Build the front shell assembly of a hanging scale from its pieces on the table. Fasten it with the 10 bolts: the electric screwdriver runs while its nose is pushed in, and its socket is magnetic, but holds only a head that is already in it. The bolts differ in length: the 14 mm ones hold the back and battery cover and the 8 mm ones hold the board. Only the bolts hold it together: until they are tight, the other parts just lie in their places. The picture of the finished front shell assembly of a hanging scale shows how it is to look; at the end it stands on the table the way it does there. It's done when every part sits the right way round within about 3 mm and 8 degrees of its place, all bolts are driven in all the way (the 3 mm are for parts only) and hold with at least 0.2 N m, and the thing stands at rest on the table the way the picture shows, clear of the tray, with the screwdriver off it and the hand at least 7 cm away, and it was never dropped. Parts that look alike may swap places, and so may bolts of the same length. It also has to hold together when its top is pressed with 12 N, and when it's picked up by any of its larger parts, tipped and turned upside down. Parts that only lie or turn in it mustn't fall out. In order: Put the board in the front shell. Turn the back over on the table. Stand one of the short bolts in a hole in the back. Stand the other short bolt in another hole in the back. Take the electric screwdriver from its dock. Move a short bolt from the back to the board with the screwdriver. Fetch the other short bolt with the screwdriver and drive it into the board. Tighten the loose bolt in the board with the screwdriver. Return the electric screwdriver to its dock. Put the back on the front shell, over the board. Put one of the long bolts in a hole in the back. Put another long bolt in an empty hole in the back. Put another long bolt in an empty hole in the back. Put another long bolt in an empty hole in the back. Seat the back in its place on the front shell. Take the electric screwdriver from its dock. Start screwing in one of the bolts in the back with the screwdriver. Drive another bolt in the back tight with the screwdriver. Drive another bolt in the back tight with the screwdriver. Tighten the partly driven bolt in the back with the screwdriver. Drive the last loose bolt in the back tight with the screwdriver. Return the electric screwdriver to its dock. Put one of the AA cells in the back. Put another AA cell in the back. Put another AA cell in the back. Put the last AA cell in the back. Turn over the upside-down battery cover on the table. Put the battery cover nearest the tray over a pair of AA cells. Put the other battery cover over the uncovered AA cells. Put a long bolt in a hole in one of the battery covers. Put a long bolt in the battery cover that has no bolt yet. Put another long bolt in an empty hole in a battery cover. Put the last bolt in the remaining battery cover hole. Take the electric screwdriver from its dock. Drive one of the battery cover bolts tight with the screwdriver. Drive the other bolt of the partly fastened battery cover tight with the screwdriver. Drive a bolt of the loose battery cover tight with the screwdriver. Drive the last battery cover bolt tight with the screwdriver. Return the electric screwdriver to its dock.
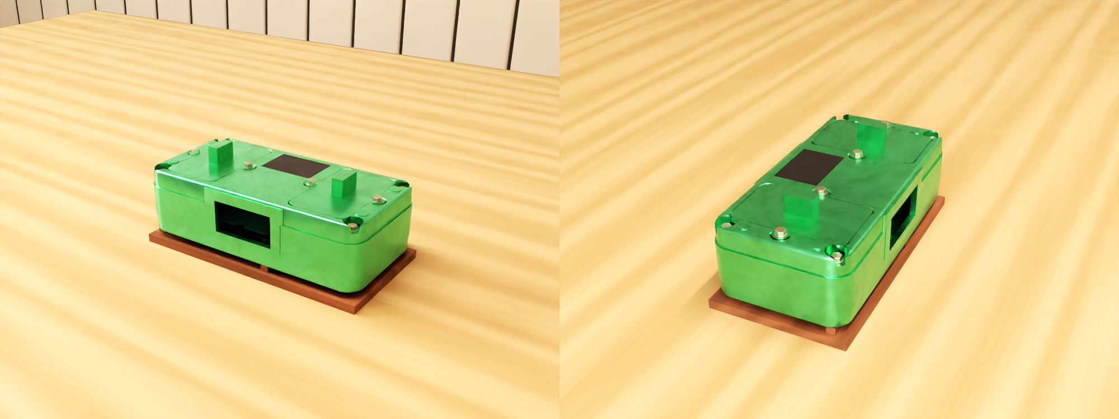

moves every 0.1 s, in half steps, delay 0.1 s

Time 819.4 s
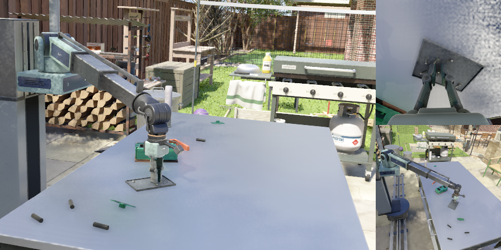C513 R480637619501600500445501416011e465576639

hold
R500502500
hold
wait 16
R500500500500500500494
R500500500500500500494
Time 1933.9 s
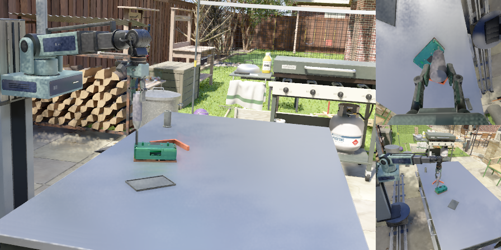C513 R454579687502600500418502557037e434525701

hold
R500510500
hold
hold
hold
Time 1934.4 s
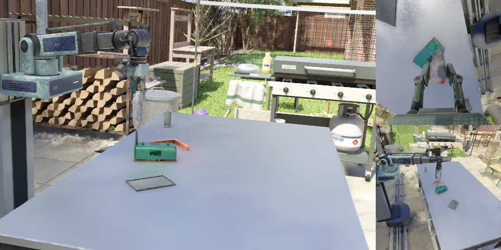C513 R454579687502600500417502556037e434525701

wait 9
R500506500
R501502503
R502500511494500501500
R504500522486500503500
R508504539478500504500
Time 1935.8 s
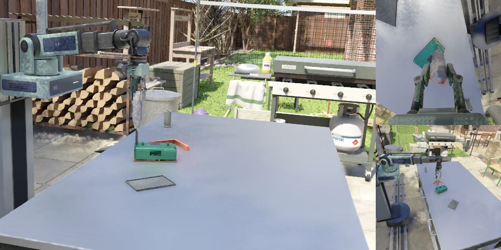C513 R454579687501600498417502556037e434525701

R508506549472502505500
R508510556468500505500
R510514557468500505500
R507516553469500506500
R507514546475500505500
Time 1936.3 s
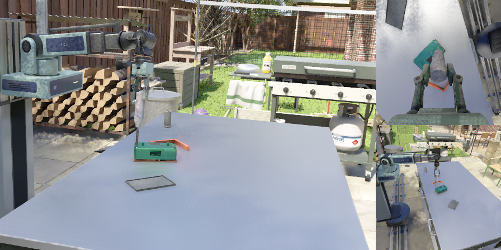C513 R456580698498597476417512555037e436527720

R504512534481500504500
R502508523489500502500
R499504509
R498498499504500501500
R496492488510500500500
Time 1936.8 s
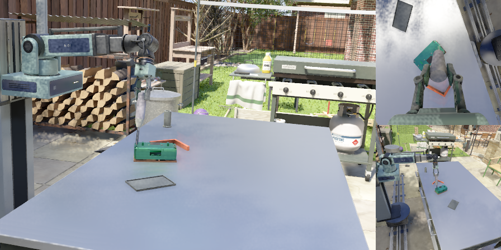C513 R457581704496594465417517553037e437530732

R496488481516500498500
R495484475518500498500
R494480469521500497500
R494476462524500497500
R495476458522500496500
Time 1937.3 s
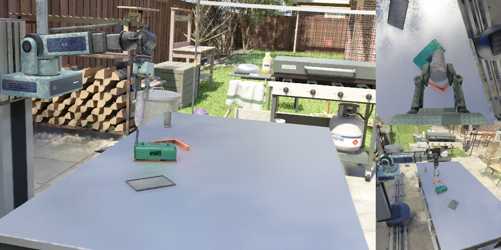C513 R456579699498597476417512555037e436527724

R496482471
R498490484
hold
hold
hold
hold
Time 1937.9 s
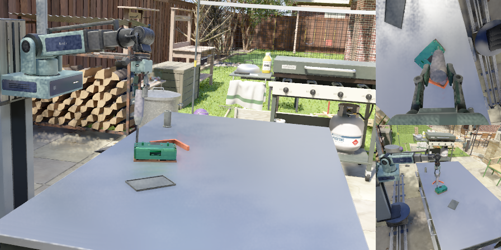C513 R456576694499599484417508556037e435524715

hold
hold
hold
hold
hold
R499496502502500501500
hold
hold
R500498500
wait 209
R500494500
R498486499
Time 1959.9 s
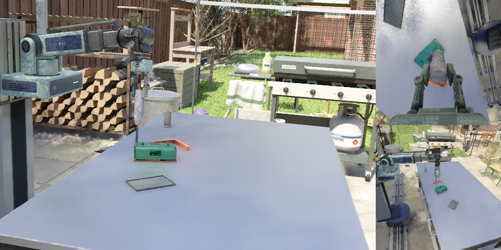C513 R455576694499599485417507556037e436524715

R499476502
R500466510
R503462524
R507464546
R512468571503500499500
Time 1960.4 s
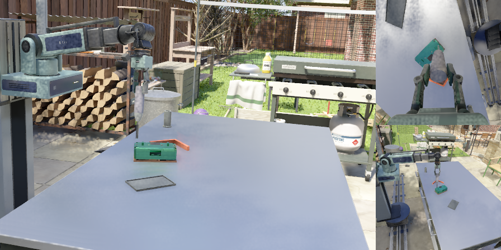C513 R456572696499599485417507556037e436520716

R516474598
R518478616506500499500
R520480627
R521482633506500499500
R524484637506500499500
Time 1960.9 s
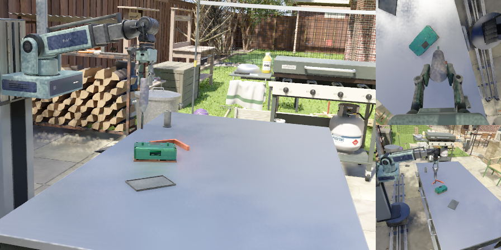C513 R459567715499599487417507556037e437515731

R524486637506500499500
R524488637506500499500
R524488637506500499500
R522490635506500499500
R522490635506500499500
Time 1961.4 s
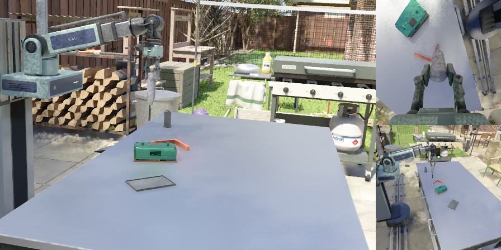C513 R463564744500600491417505556037e441513753

R522492635506500499500
R524492637506500499500
R524492637506500499500
R524490637506500499500
R522490635506500499500
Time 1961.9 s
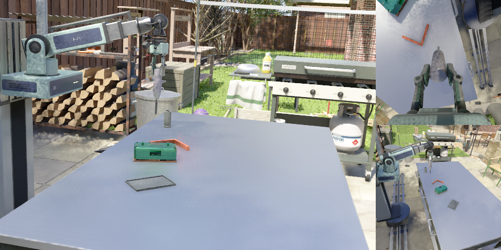C513 R468563773500600494418504556037e444512775

R522492635506500499500
R522494635506500499500
R524496637506500499500
R526498636506500499500
R526500633506500499500
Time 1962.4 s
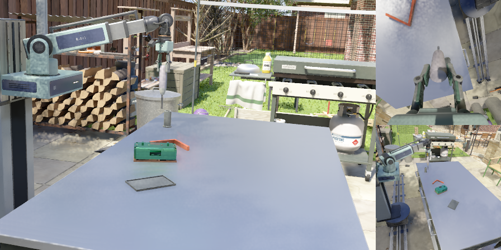C513 R472562801501600498418502557037e449511797

R524502625506500499500
R520506610506500499500
R516514588
R511524563
R506536538503500499500
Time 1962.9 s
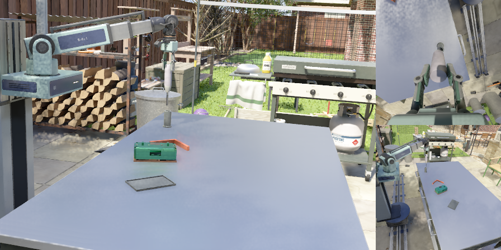C513 R477563826501600501418501557037e454511817

R502546518
R500556507
R499562502
R499564502
R498562499
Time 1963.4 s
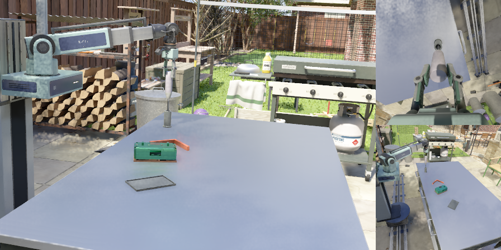C513 R477574832501600502418500557037e455520821

R500558500
R498550499
R500538500
R498528499
R500516500
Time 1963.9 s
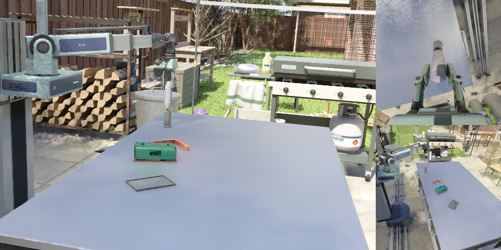C513 R477586832501600502418500557037e454531821

R500510500
hold
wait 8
R500498500
R500502500
hold
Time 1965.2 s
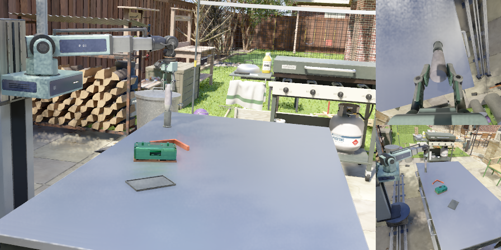C513 R477589832501600502418500557037e454533821

R500504500
R498504499
R498504499
R500504500
R500504500
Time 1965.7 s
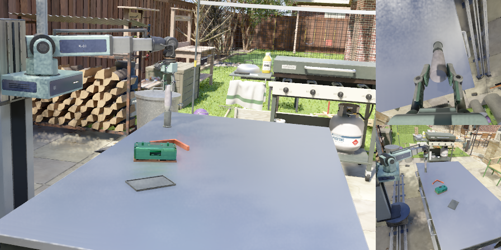C513 R477590832501600502418500557037e454534821

R500504500
R500504500
R499504502
R499504502
R500498500
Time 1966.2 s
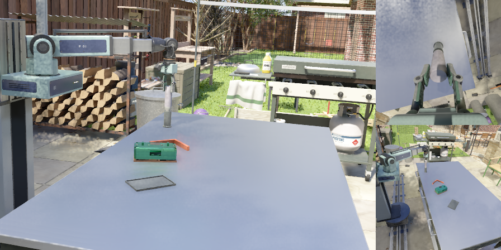C513 R477591831502600502418501557037e454535821

hold
hold
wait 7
R499500502502500501518
hold
hold
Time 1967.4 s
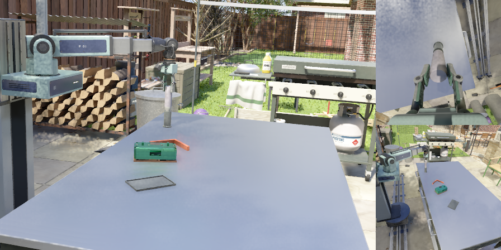C513 R477591831502600502418500557037e454535821

hold
hold
hold
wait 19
R500498500
R500492500
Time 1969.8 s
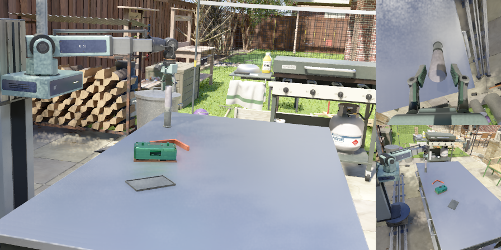C513 R477591832501600503418499557056e454535821

R500484500
R500470500
R500458500
R498452499
R498456499
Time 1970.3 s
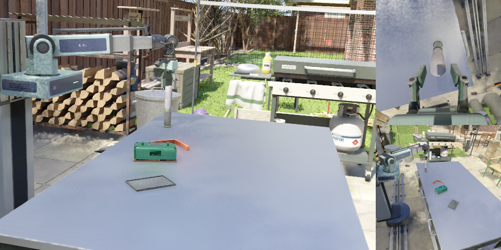C513 R477586832501600503418499557056e454532821

R500464500
R500474500
R500482500
R500488500
hold
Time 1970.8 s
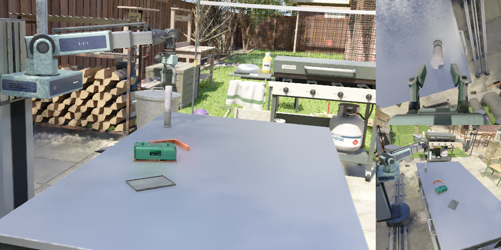C513 R477579831501600503418500557056e454525821

hold
hold
hold
hold
hold
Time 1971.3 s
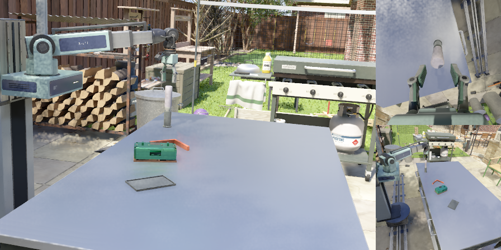C513 R477579831501600503418499557056e454525821

hold
hold
hold
hold
hold
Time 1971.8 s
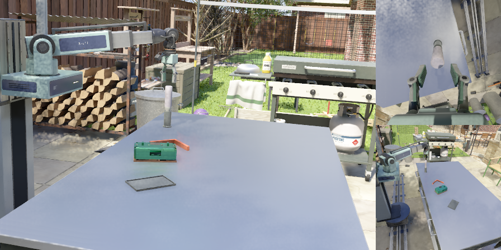C513 R477579831501600503418499557056e454525821

done
